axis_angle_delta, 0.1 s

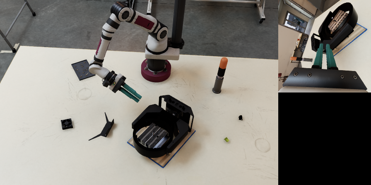R 356 -69 163, 37 84 -40, 25 -51 -82, 10. Camera 1338 30 1267, -68 -6 -73, -9 100 0

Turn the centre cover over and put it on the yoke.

position: 0.4 -1.4 -0.6; rotation: 0.46 0.53 -0.71 19.5
